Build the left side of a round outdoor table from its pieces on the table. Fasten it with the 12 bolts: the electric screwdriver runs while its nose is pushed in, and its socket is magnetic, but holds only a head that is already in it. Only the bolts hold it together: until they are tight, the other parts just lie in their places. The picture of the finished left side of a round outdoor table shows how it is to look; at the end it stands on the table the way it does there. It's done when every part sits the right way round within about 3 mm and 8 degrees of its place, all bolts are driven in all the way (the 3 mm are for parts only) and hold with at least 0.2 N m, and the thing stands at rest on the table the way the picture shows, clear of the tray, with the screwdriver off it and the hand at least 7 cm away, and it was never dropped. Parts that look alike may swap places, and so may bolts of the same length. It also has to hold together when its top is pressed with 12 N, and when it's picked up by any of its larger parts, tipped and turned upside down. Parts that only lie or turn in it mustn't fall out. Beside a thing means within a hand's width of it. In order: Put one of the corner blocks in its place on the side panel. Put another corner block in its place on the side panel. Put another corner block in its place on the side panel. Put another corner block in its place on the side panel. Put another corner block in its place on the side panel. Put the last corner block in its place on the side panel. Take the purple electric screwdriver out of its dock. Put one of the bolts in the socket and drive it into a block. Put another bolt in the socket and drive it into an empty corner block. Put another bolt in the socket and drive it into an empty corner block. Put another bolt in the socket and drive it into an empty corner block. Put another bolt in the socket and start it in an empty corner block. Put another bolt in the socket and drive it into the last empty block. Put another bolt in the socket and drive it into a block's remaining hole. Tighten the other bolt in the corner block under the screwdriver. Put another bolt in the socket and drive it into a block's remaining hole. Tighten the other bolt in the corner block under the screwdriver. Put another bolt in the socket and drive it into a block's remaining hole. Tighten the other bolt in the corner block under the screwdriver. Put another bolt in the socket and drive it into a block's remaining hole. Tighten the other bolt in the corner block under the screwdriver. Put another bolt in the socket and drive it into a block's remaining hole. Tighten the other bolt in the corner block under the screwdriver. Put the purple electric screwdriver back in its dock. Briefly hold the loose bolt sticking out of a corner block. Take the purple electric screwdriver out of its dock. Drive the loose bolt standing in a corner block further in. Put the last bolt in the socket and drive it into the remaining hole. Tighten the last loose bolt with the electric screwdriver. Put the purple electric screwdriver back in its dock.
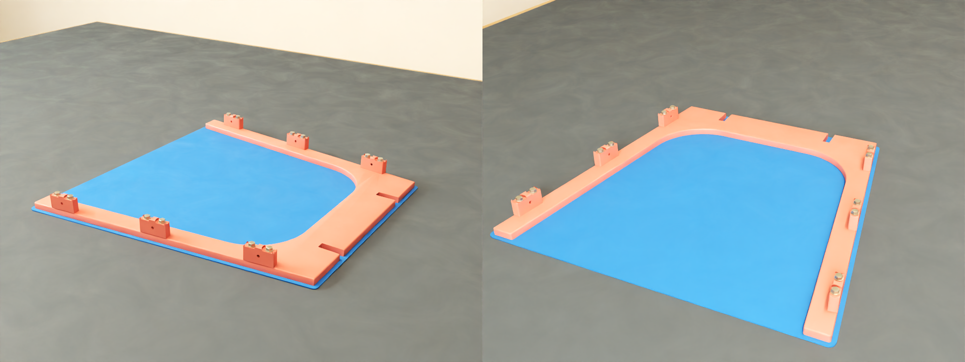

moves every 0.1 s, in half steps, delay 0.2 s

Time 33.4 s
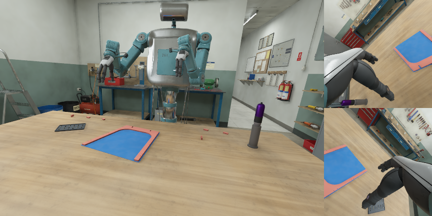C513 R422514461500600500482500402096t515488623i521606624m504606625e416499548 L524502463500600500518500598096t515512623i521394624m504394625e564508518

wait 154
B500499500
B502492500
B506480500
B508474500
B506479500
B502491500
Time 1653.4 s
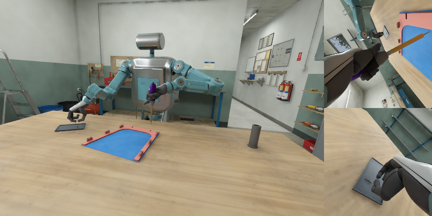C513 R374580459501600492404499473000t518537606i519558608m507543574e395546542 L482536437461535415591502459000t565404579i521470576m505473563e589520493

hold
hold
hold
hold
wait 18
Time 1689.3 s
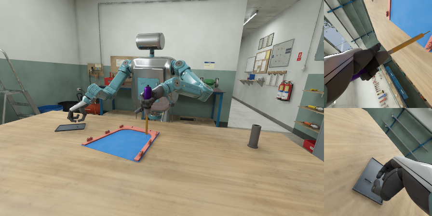C513 R374580459501600492404499473000t518537606i519558608m507543574e395546543 L484535391493535407600499493000t565404579i521470576m505473563e566527478

hold
hold
hold
hold
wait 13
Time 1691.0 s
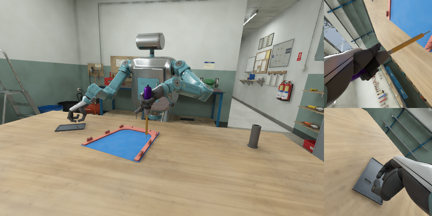C513 R374580459501600492404499473000t518537606i519558608m507543574e395546543 L484535391493535407600499493000t565404579i521470576m505473563e566527478

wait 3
L498500496
L499500492
L496500482
L494502472
L492506462
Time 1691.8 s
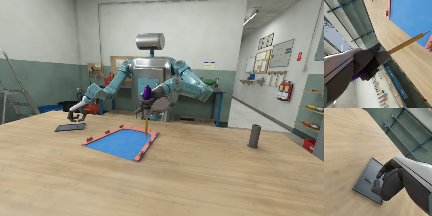C513 R374580459501600492404499473000t518537606i519558608m507543574e395546543 L484536390493535407600499493000t565404579i521470576m505473563e565527477

L489508457
L491510460
L494510468
L497508477
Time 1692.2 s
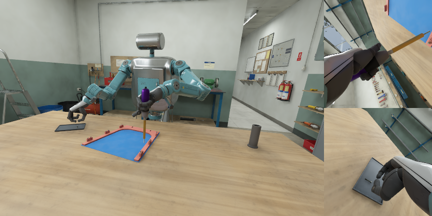C513 R374580459501600492404499473000t518537606i519558608m507543574e395546543 L482537381494535407600499493000t565404579i521470576m505473563e559525473

L498508486
L498508495
L499506498
hold
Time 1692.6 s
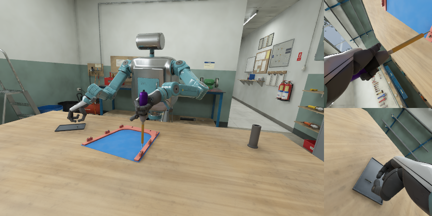C513 R374580459501600492404499473000t518537606i519558608m507543574e395546543 L481540376493535407600499493000t565404579i521470576m505473563e556524471

hold
hold
hold
hold
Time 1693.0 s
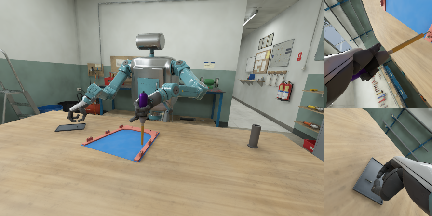C513 R374580459501600492404499473000t518537606i519558608m507543574e395546543 L481540376493535407600499493000t565404579i521470576m505473563e556524471

hold
hold
hold
hold
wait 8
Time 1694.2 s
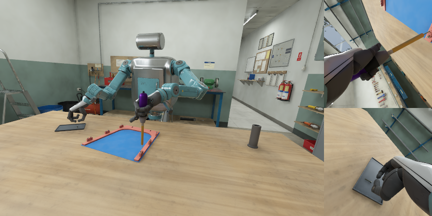C513 R374580459501600492404499473000t518537606i519558608m507543574e395546543 L481540376493535407600499493000t565404579i521470576m505473563e556524471

hold
hold
hold
hold
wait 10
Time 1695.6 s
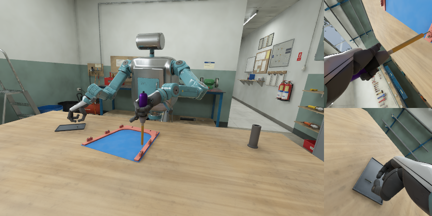C513 R374580459501600492404499473000t518537606i519558608m507543574e395546543 L481540376493535407600499493000t565404579i521470576m505473563e556524471

hold
hold
hold
hold
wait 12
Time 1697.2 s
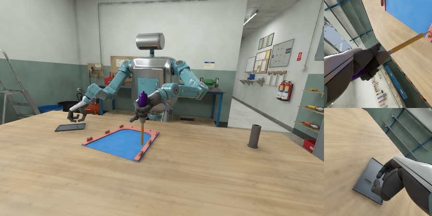C513 R374580459501600492404499473000t518537606i519558608m507543574e395546543 L481540376493535407600499493000t565404579i521470576m505473563e556524471

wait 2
L500502500
L501506497
L501506497
L500504500
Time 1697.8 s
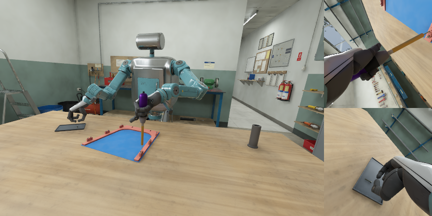C513 R374580459501600492404499473000t518537606i519558608m507543574e395546543 L482541376493535407600499493000t565404579i521470576m505473563e556524471

L501504502
hold
L500500500
L498500501
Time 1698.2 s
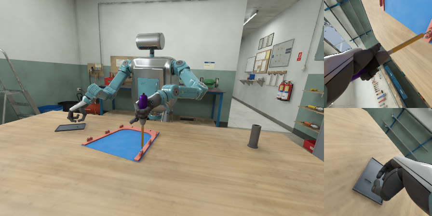C513 R374580459501600492404499473000t518537606i519558608m507543574e395546543 L482542376493535407600499493000t565404579i521470576m505473563e556524471

L499500503
L501500502
hold
L500500500
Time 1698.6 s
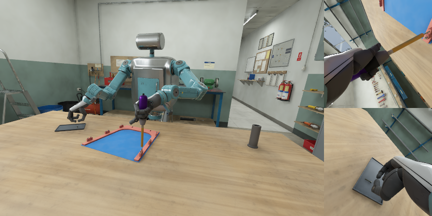C513 R374580459501600492404499473000t518537606i519558608m507543574e395546543 L481542376493535407600499493000t565404579i521470576m505473563e556525472

L500502500
L500502500
L500504500
L498506501
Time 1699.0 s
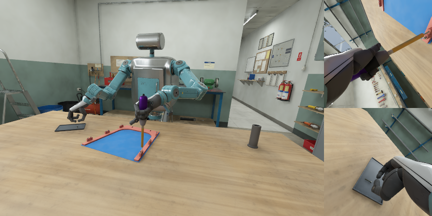C513 R374580459501600492404499473000t518537606i519558608m507543574e395546543 L482543376493535407600499493000t565404579i521470576m505473563e556525472

L499506503
L501506502
L502504499
L502504499
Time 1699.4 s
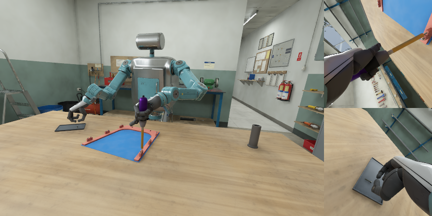C513 R374580459501600492404499473000t518537606i519558608m507543574e395546543 L482545376493535406600499493000t565404579i521470576m505473563e555525472

hold
L501500502
L501502502
hold
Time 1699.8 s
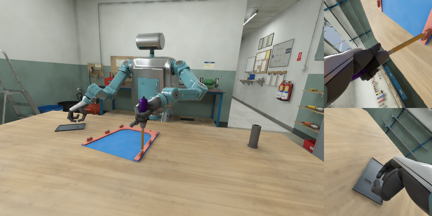C513 R374580459501600492404499473000t518537606i519558608m507543574e395546543 L482545376493535407600499493000t565404579i521470576m505473563e556525472

L500502500
hold
L500498500
hold
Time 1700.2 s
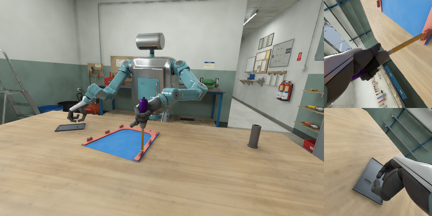C513 R374580459501600492404499473000t518537606i519558608m507543574e395546543 L482546376493535407600499493000t565404579i521470576m505473563e555525472

hold
L501498502
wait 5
L500500500
L500506500499502498500
L500510500
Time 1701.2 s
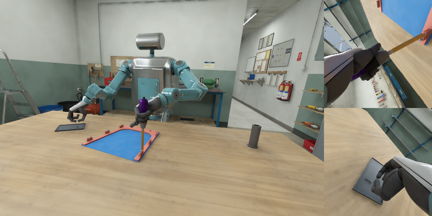C513 R374580459501600492404499473000t518537606i519558608m507543574e395546543 L482546376493535407600499493000t565404579i521470576m505473563e556525472

L502514499
hold
L501512497
L502512499
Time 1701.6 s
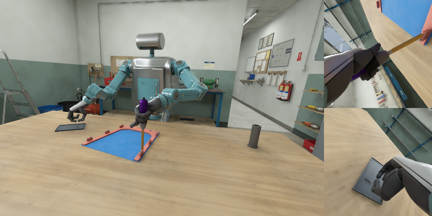C513 R374580459501600491404499473000t518537606i519558608m507543574e395546543 L482546376493535407600499492000t564404579i521470576m505473563e556525472

hold
L502514499
L500514500
hold
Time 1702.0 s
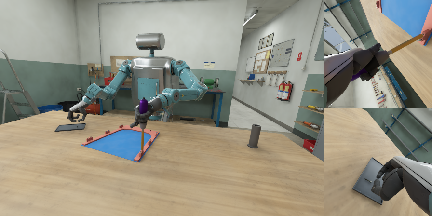C513 R374580459501600491404499473000t518537606i519558608m507543574e395546543 L482547376493535407600499492000t564404579i521470576m505473563e555525472

hold
L499512498
L501514497
hold
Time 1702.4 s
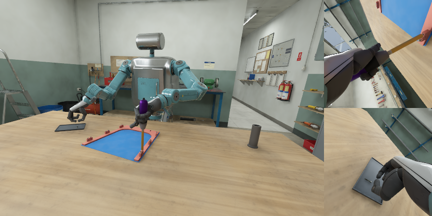C513 R374580459501600491404499473000t518537606i519558608m507543574e395546543 L482547376493535407600499492000t564404579i521470576m505473563e555525471

L504514498
hold
L504514500
hold
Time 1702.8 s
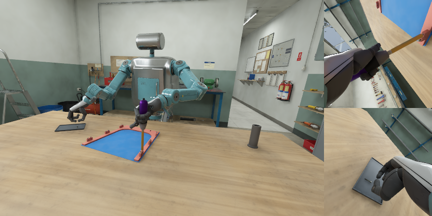C513 R374580459501600491404499473000t518537606i519558608m507543574e395546543 L482547375493536407600499492000t564403579i521470576m505473563e555525471

L503514501
hold
L501514502
hold
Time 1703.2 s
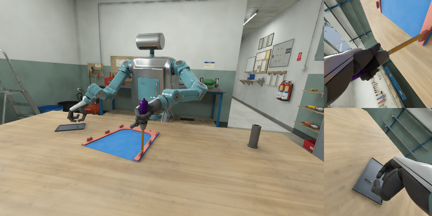C513 R374580459501600491404499473000t518537606i519558608m507543574e395546543 L482547376493535407600499492000t564403579i521470576m505473563e555525472

L500514500499500498500
L498514501
L498514501
L498514501
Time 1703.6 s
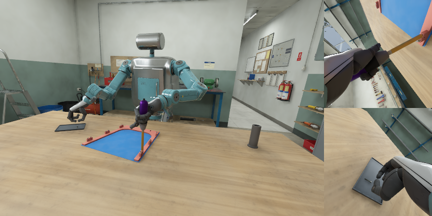C513 R374580459501600491404499473000t518537606i519558608m507543574e395546543 L482548376493535407600499492000t564403579i521470576m505473563e555525472

hold
hold
hold
hold
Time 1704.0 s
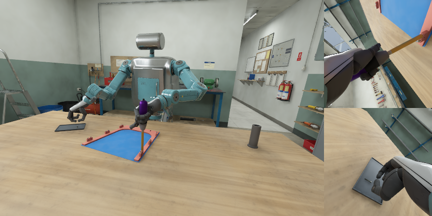C513 R374580459501600491404499473000t518537606i519558608m507543574e395546543 L482548376493535407600499492000t564403579i521470576m505473563e555525472

Le508480492
hold
hold
L500514500
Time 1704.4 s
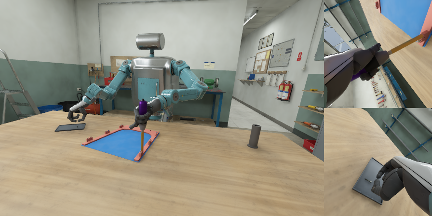C513 R374580459501600491404499473000t518537606i519558608m507543574e395546543 L481548376493535407600499492000t564404579i521470576m505473563e556522471

hold
hold
L500514500
hold
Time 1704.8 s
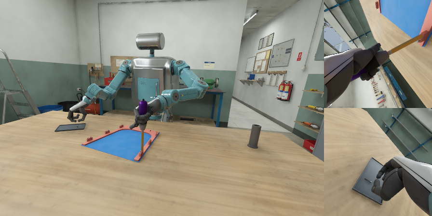C513 R374580459501600491404499473000t518537606i519558608m507543574e395546543 L481548376493535407600499492000t564404579i521470576m505473563e556522470

hold
hold
L502514499
hold
